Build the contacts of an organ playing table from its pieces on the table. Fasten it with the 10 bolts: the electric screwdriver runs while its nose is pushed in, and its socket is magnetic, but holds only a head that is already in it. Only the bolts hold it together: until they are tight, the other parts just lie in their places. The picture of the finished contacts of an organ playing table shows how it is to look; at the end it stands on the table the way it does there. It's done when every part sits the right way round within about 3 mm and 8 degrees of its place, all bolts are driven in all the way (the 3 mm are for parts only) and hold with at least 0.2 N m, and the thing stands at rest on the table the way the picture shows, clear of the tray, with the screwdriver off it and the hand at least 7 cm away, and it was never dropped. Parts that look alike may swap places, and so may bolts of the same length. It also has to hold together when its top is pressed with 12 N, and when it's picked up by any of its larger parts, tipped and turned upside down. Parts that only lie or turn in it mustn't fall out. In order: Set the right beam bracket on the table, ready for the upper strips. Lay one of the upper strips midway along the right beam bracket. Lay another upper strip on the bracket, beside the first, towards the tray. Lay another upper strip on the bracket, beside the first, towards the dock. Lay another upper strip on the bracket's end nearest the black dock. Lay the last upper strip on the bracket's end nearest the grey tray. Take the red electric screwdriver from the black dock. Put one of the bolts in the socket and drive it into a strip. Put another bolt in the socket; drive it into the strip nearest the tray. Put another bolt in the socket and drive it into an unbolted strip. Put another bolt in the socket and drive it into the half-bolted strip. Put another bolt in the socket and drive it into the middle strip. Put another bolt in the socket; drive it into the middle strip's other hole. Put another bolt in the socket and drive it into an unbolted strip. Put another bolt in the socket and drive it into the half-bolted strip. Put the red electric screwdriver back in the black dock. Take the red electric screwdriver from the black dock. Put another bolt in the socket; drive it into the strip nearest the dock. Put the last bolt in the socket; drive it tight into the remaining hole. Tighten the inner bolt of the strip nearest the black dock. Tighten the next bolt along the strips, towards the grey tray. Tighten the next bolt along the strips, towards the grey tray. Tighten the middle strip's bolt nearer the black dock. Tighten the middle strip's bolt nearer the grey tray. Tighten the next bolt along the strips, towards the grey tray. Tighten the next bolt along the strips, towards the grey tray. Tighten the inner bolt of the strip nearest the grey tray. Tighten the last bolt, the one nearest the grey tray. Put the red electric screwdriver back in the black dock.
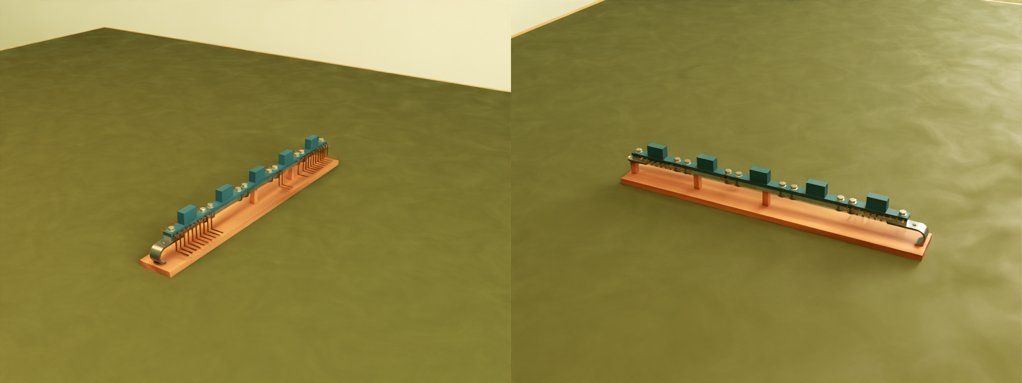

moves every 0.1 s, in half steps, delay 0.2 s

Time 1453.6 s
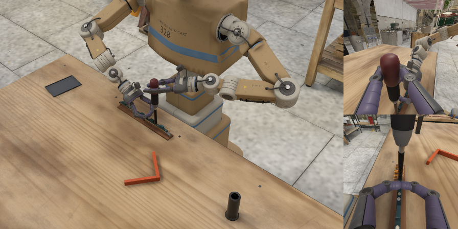C542 R472779556561556444433500426000t500494630i500505630e409732649 L477736559402511519518497598012t500492650i500463657e602726529

Lt506452461i494562483
Lt506450459i494562483
Lt506451460i494562483
Lt506449456i494562483
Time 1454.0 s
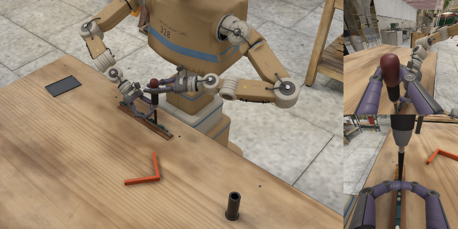C542 R472779556561556444433500426000t500494630i500505630e409732649 L477736559402511519518497598013t500492650i500463657e602726529

Lt506450458i494562483
Lt506449457i494562483
L501500504500498500500t506452461i494562483
L499500504500490500500t506449456i494562483
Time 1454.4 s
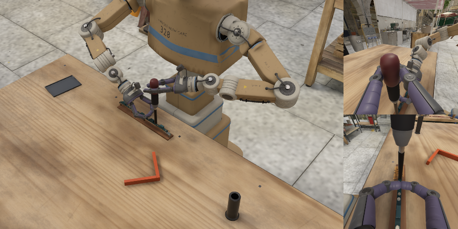C542 R472779556561556444433500426000t500494630i500505630e409732649 L477736559402511519518497598012t500492650i500463657e602726529

L498500502500484500500t506449457i494562483
L498502500500488500500t506452461i494562483
Lt506450458i494562483
Lt506452461i494562483
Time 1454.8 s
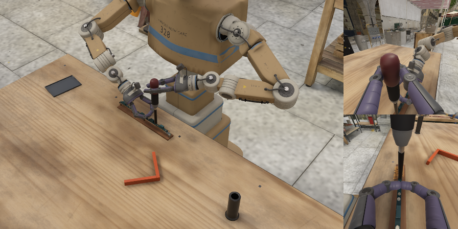C542 R472779556561556444433500426000t500494630i500505630e409732649 L477736558401510512511497599013t500492650i500463657e601728530

Lt506450459i494562483
Lt506451459i494562483
Lt506449457i494562483
Lt506449456i494562483
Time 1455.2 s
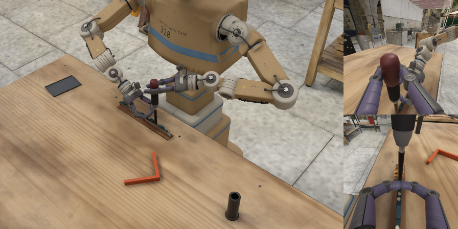C542 R472779556561556444433500426000t500494630i500505630e409732649 L477736558401510511510497599013t500492650i500463657e601728530

Lt506451460i494562483
Lt506449456i494563483
Lt506450459i494563483
Lt506452461i494563483
Lt506449457i494563482
Lt506450459i494563482
Lt506450459i494563482
Lt506451461i494562482
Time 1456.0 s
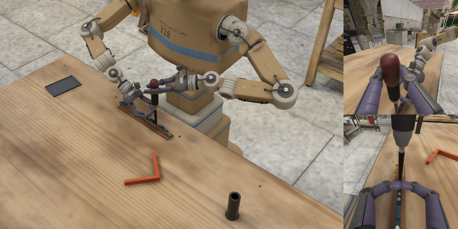C542 R472779556561556444433500426000t500494630i500505630e409732649 L477736558401510511510497599013t500492650i500463657e601728530

Lt506451460i494562483
Lt506451461i494561483
Lt506451460i494561483
Lt506451461i494562483
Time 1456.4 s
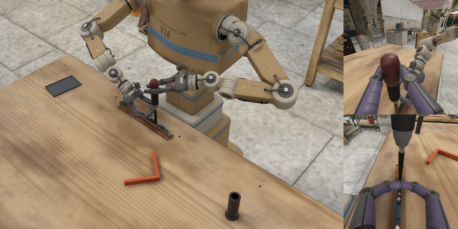C542 R472779556561556444433500426000t500494630i500505630e409732649 L477736558401510511510497599012t500493650i500464657e601728530

Lt506449458i494562483
Lt506449457i494562483
Lt506450459i494562483
Lt506449457i494562483
Lt506449458i494562483
Lt506451460i494562483
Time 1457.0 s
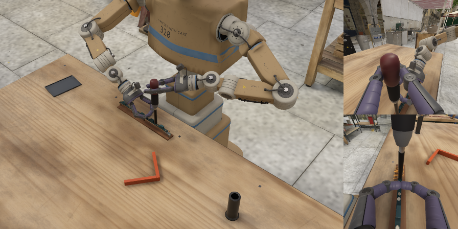C542 R472779556561556444433500426000t500494630i500505630e409732649 L477736558401510511510497599012t500492650i500463657e601728530

Lt506449456i494562483
Lt506449458i494562483
Lt506449457i494562483
Lt506451460i494562483
Lt506451461i494562483
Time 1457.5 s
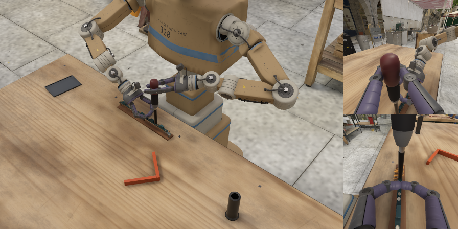C542 R472779556561556444433500426000t500494630i500505630e409732649 L477736558401510511510497599012t500492650i500463657e601728530

Lt506451461i494561483
Lt506449457i494561483
Lt506449458i494561483
Lt506448456i494561483
